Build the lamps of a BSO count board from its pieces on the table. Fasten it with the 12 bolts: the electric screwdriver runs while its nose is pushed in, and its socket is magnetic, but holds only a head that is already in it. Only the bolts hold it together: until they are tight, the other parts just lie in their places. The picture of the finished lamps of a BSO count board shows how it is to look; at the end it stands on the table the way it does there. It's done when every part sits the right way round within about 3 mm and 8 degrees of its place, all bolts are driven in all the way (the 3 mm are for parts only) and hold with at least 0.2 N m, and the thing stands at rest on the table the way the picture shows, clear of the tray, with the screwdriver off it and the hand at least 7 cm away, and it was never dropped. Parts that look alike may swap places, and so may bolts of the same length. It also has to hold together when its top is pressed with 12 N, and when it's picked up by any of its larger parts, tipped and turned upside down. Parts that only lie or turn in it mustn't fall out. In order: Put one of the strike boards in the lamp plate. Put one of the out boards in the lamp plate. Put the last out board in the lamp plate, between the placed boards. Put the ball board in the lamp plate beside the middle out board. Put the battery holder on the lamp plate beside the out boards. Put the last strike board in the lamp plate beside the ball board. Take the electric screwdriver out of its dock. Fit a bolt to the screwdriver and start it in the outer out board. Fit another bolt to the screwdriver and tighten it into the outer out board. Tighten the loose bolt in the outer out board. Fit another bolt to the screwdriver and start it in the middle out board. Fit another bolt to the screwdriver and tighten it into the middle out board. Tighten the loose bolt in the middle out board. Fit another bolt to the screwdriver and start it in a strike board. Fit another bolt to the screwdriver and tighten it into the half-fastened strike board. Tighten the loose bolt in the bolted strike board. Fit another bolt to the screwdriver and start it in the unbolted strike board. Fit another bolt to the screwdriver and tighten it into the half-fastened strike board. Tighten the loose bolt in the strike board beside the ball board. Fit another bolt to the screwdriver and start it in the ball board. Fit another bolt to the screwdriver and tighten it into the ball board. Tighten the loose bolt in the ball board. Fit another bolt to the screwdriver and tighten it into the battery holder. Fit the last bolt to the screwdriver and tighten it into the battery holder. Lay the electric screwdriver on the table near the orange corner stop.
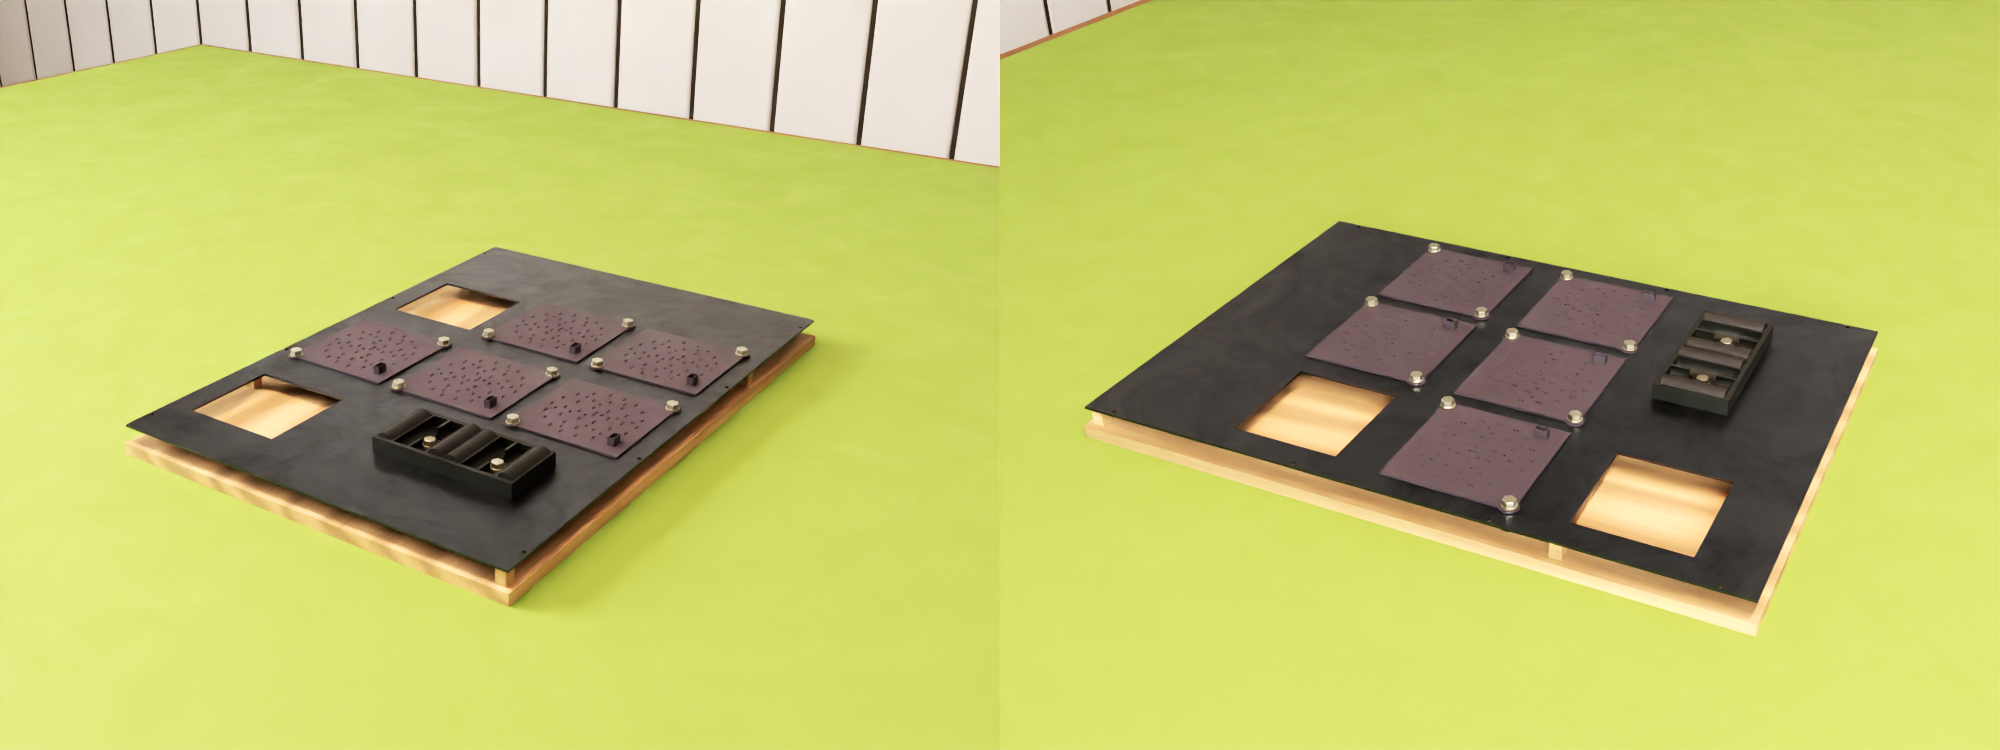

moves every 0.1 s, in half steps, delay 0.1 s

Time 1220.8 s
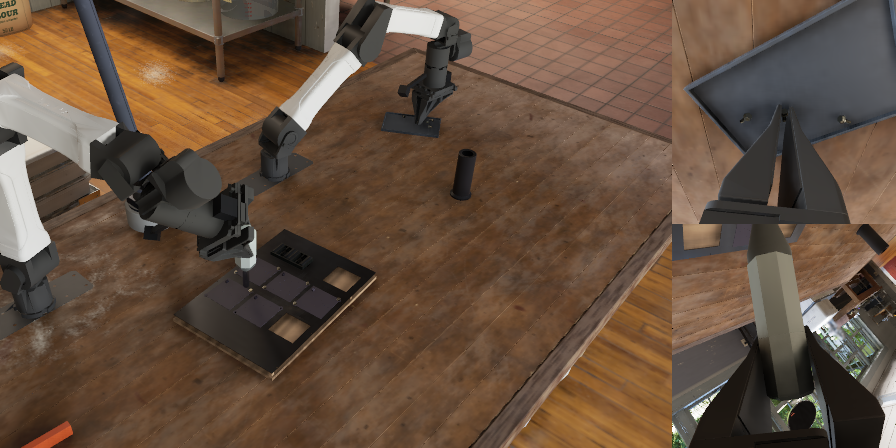C537 R472669463572556541491449585034 L558715646491599497434496575006

hold
hold
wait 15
L499494504502498499508
hold
hold
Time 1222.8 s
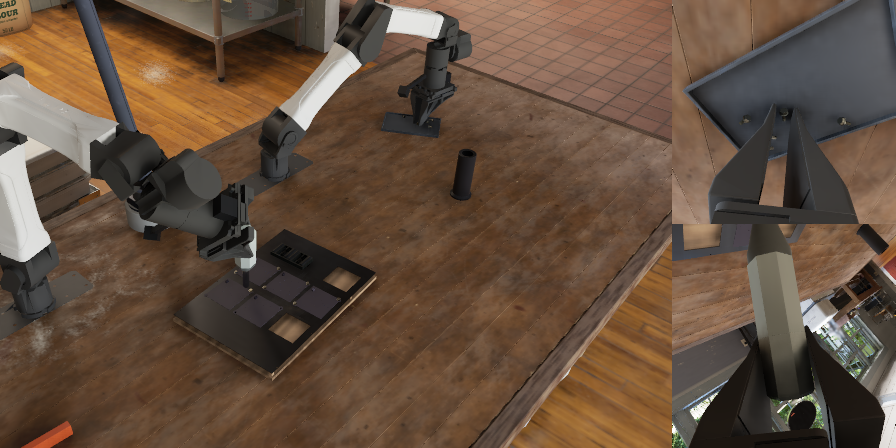C537 R472670463572556541491449585034 L558715646490599497434496575014

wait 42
L501492502
L502490500500496500500
L499490504500492500500
L501490504501490502500
L504492507502482500500
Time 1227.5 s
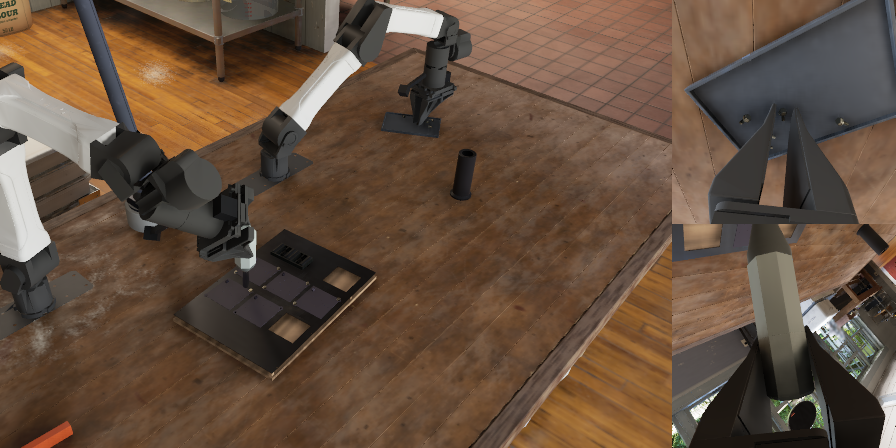C537 R472670463572556541491448585034 L557714646489599496432496573014

L508494510504474499497
L507502514504468499507
L507508514504466499500
L507510512502470500500
L508510510502478500500
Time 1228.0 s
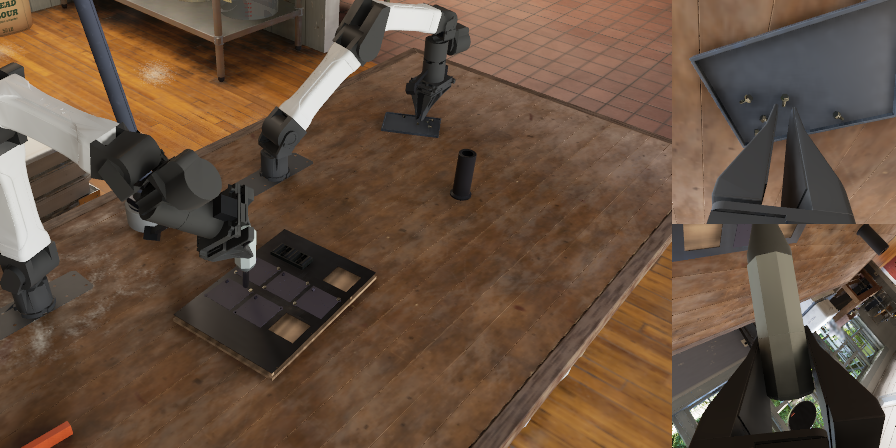C537 R472670463572556541491448585034 L559713648492600497418495557011

L505508505502486500500
hold
L499506504
hold
hold
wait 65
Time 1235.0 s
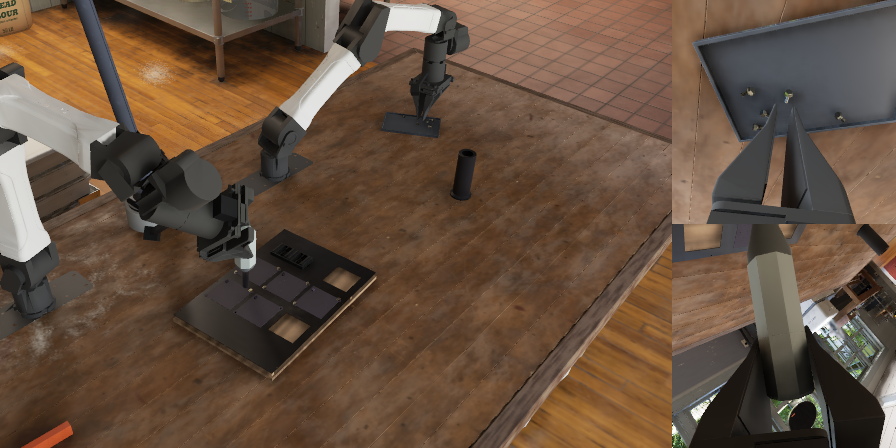C537 R471670463572556541491448585034 L560713648492600498416495554011

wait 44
L500508502
L498512500500498502500
L498516500497498503500
L494520499497496505500
L494522499
L494524499497496505500
L494526500497496505500
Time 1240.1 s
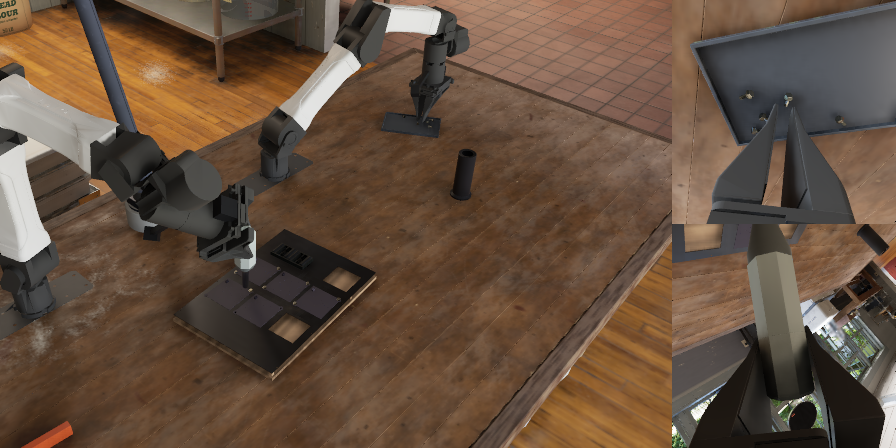C537 R471670463572556541491448585034 L560714648492600497416494553011

L494524500
L494520500
L496516501497496503500
hold
hold
hold
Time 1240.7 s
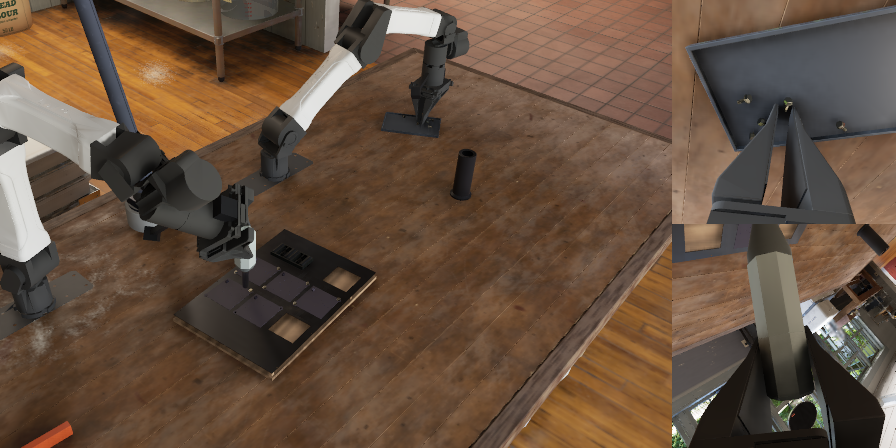C537 R471670463572556541492448585034 L559715648491599496415494553011

hold
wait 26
L496516501499498504497
hold
L496516499497496503497
hold
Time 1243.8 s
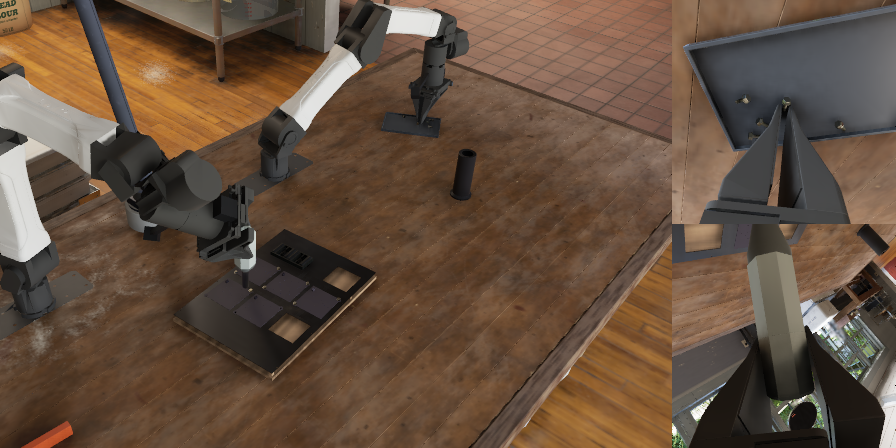C537 R471670463572556541492448585034 L559715648490599496415493552002

hold
L498516500
hold
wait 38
R512468503
R514456503500496485500
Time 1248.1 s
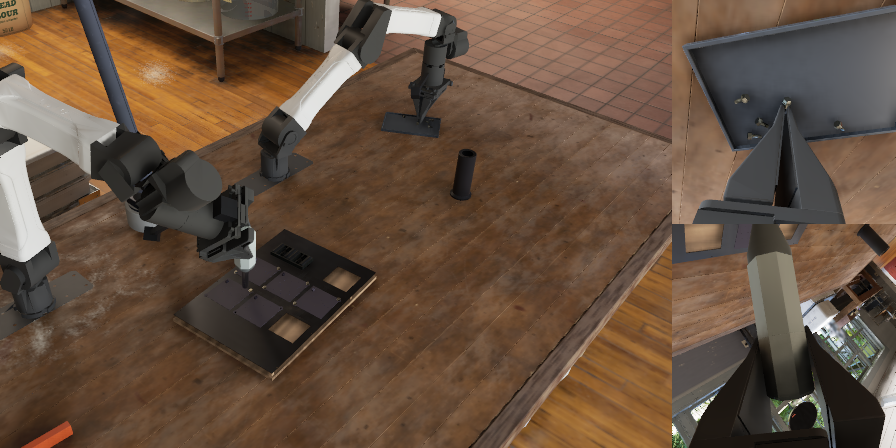C537 R471670463572556541492448585034 L559715648490599496415493552002

R514446503500496484500
R516444502
hold
hold
hold
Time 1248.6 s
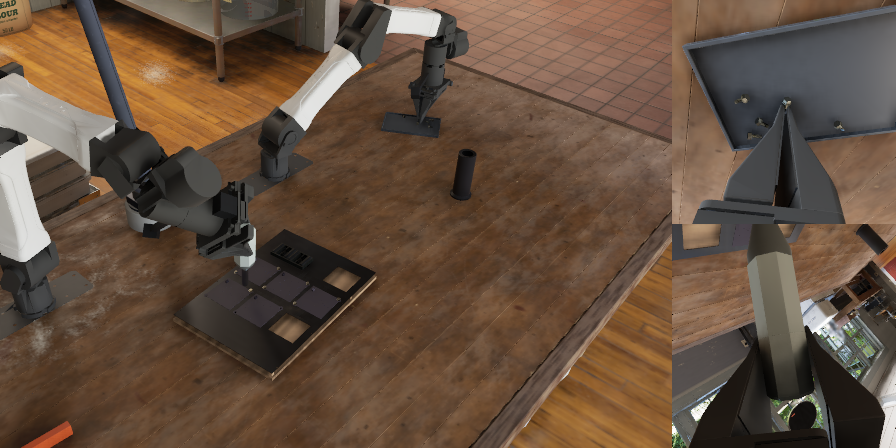C537 R471668463572556541491448585034 L559715648490599496415493552002

hold
hold
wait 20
R513452507500494484500 L500502500498500500500
R513442514499490479500 L501480504500500494500
R514428526494484474500 L503464495498502491500
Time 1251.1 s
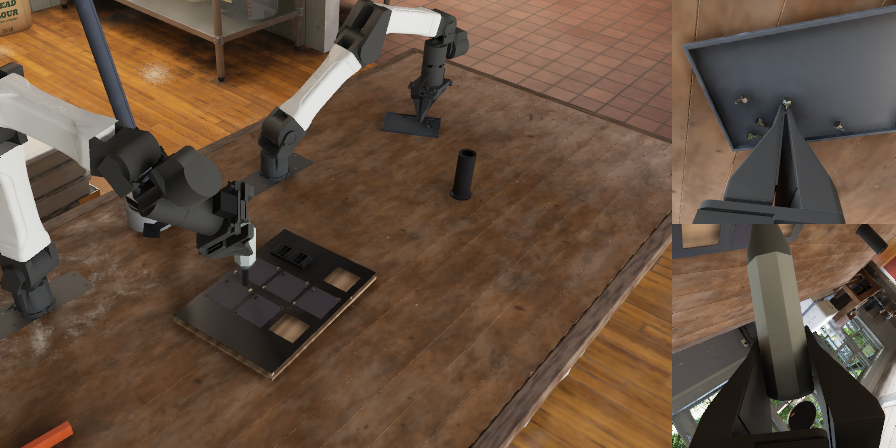C537 R472668464572556542490449585034 L559715648490599496415494552002

R514412541492476467500 L504452478495506486500
R516398560488470460500 L500442451491508487500
R520388573485466453500 L493438424486506490500
R522386584484464449500 L487446398478506496500
R524388591485462447500 L482456378473508501500
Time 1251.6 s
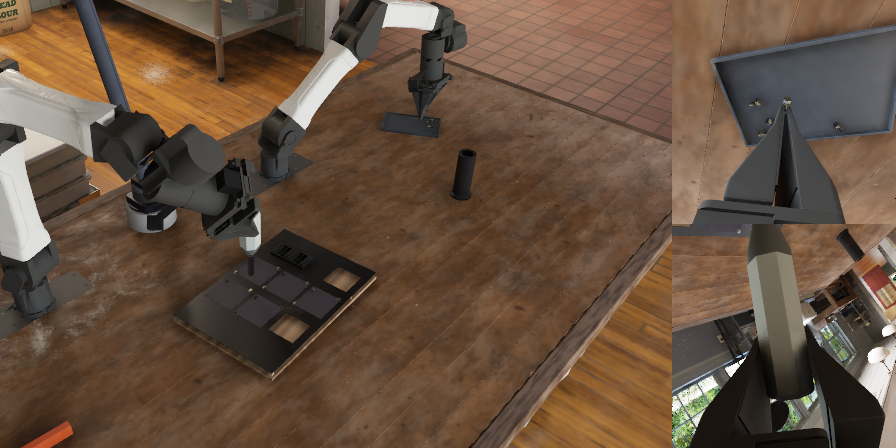C537 R473661472572551548473457586034 L559708640496599490416502555002

R524390593487462447500 L477468370472508505500
R525390595487462447500 L475472370472508505500
R525394595487462447500 L473472371474506506500
R525398595487462445500 L469470372473506508500
R528404594490462444500 L462468375475506510500
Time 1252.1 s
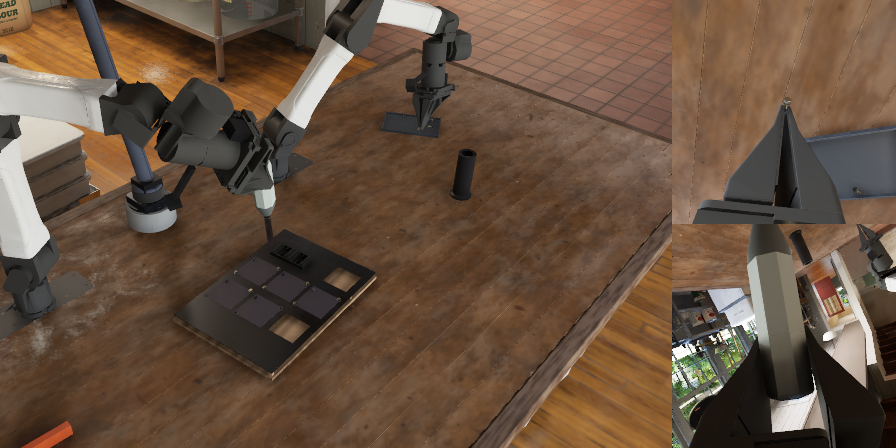C537 R477651490568542560446473580034 L555703614492595471420511558002

R530414594491462446500 L455470379475506510500
R530418592493462447500 L450472382474506512500
R529422590493464445500 L446474381476506514500
R526432583497468448500 L446476381477506519500
R524446576497472454500 L441476382476504521500
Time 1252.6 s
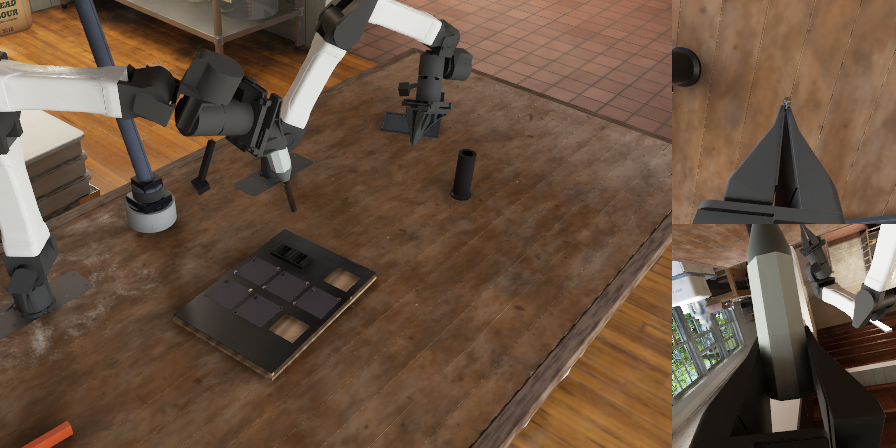C537 R480646507560532573425491566034 L547699589483587455421515560002

R523462562500478461500 L438476387478504523500
R524478545500486469500 L431478391477504525500
R521482530 L428482395479504528500
R518478519 L422486400480504528500
R515466512 L419488403483504527500
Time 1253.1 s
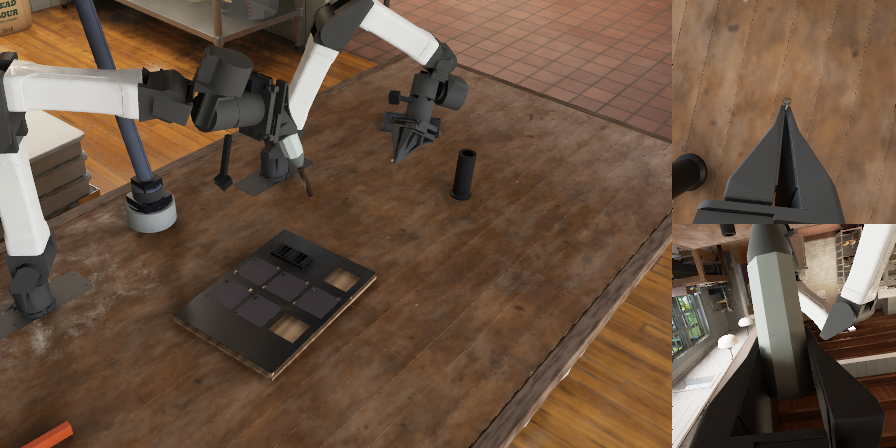C537 R483649517556528578419499559034 L534696566467574442421512560002

L419488405483504525500
L417492405485504525500
L413498405485504527500
L406504406486504530500
L403506411488504532500
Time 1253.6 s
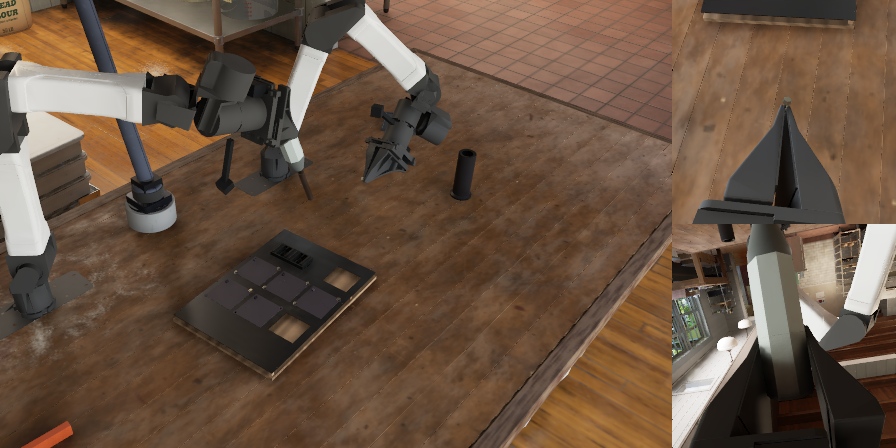C537 R483650517556528578419499558034 L517695545451559436422503562002

L405508418492504533500
L412508426494504533500
L427506440497504528500
L445504455496502522500
L464504472
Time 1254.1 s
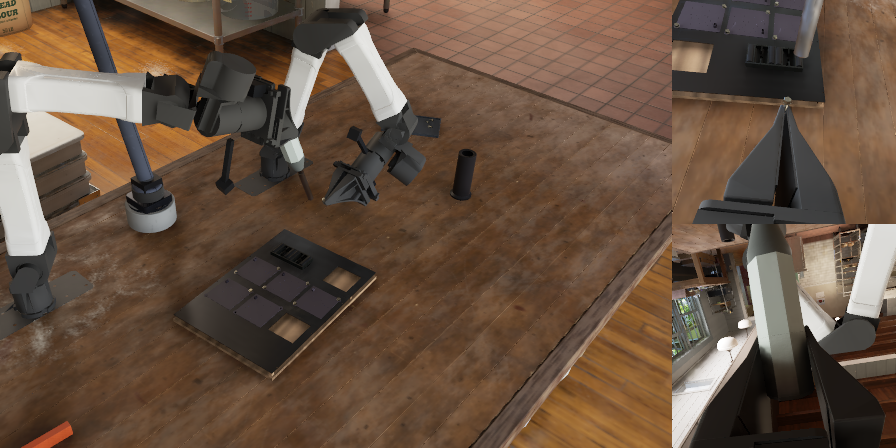C537 R483650517556528578419499558034 L499697530437543435425489565002

L481502485498500508500
hold
hold
hold
hold
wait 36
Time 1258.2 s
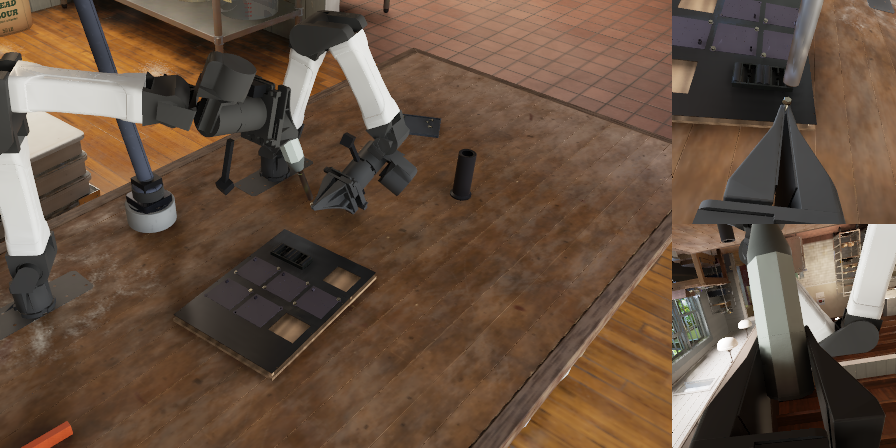C537 R483650517556528578419499558034 L496698528435540435426486566002

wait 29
R515450506
hold
hold
hold
hold
hold
R511444505 L499496496
R509436504503496474500 L499490496499498504500
R507434506 L500486494497498505500
L500482494496496507500
L498480491496496509500
L498480491496496509500
L498482493496498507500
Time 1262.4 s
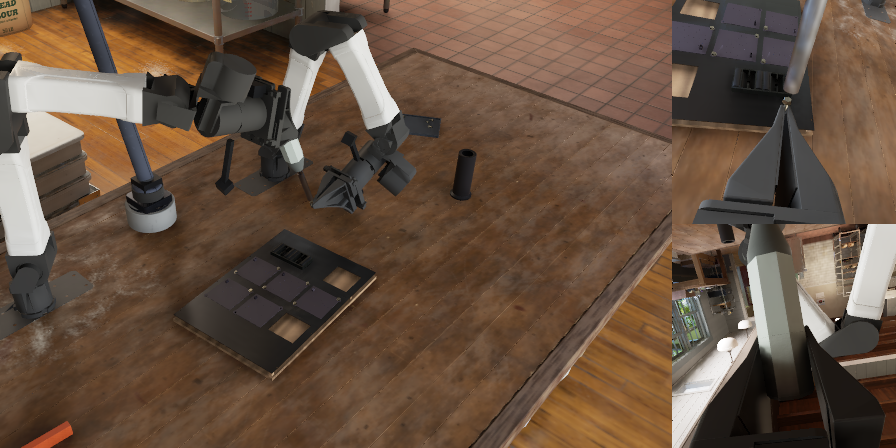C537 R483650517556529578419499558034 L496695527435537433425484564002

L498486493497498505500
L497490495498500500500
R509436504 L499490496499502496500
R509438504 L499488496502504490500
R507442506502496476500 L499488496505504487500
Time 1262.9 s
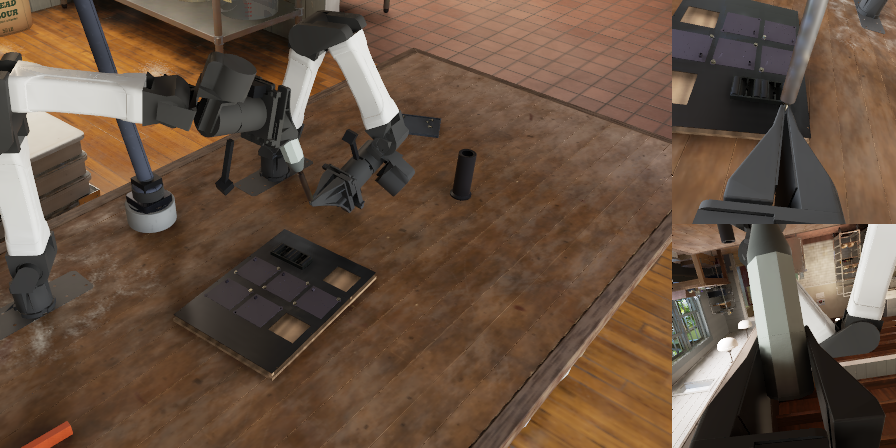C537 R483650517556529578419499559034 L495694526435536433425483564002

R509446506502498478500 L499486496508504484500
R509452504 L501484496510502484500
R510454502503498480500 L501482494508502485500
R508456502 L501482496505500489500
L501482494502498492500
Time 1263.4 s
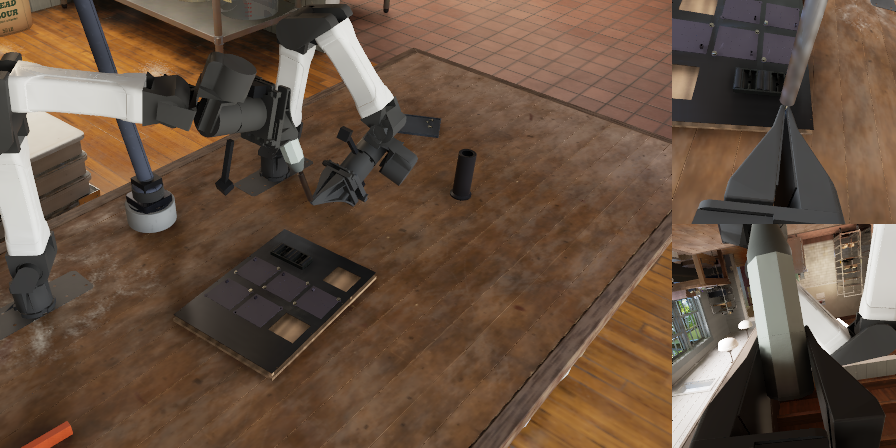C537 R483650517556529578419499559034 L495694527437548439426486566001

R507454506 L500484494501498494500
R507452506 L499488496
R505450503 L499490496498500500500
R505450503504498478500
hold
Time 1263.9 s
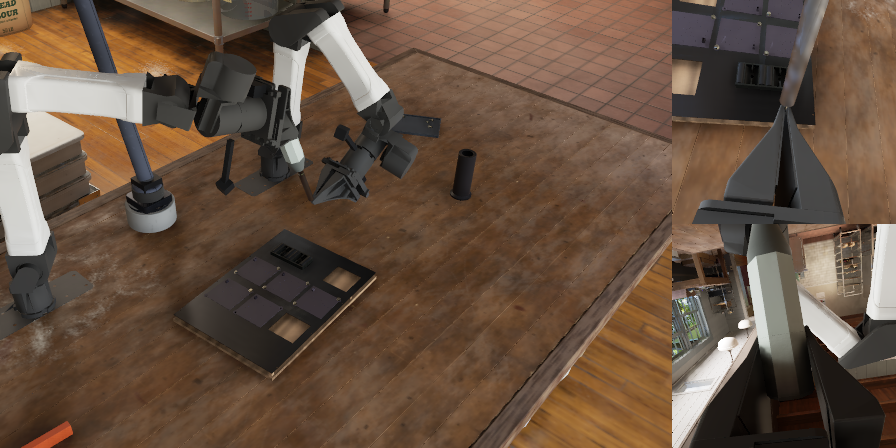C537 R483650517556529578419499559034 L495694527439552441425487565002

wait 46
R507448504
R507446504502496478500
R505444505502496476500
R504440507 L499490496498500501510
R505438505
R505434503503496474500 L501492496
R501426502 L501494496
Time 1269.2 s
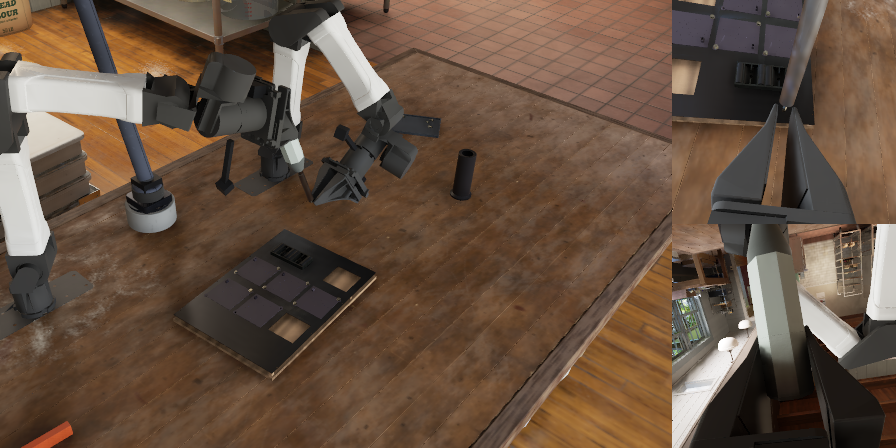C537 R483650517556529578419499559034 L495694527439552441425487565012

R498418500503496472500 L502496499498500500500
R494410492503502474500 L506496501500500500500
R486408482502508478500 L509496504
R475416469500518484500 L511496507
R464428456499526489500 L508494502502504499500
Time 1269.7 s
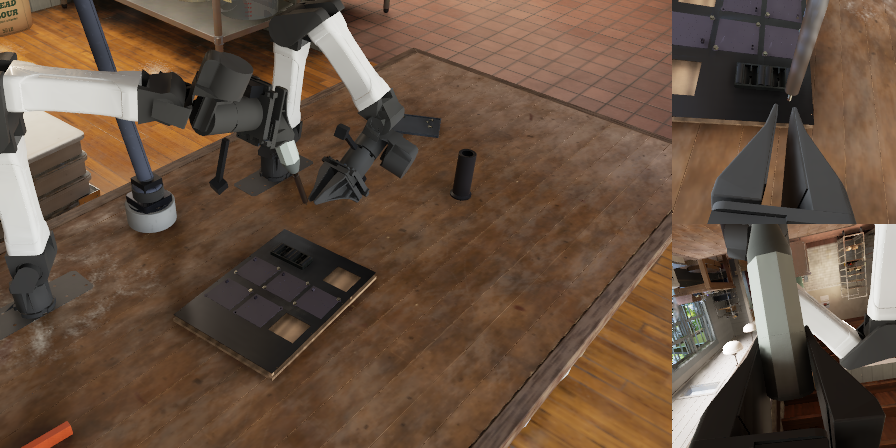C537 R480650514559532574422496563034 L496693528439552440425487565012

R457440450498532493500 L492490483501508496500
R450456446497534497500 L475488461500512492500
R446468443496538501500 L451492434500518492500
R445476439495538503500 L435496413500520494500
R448478437495540503500 L429504399499522498500
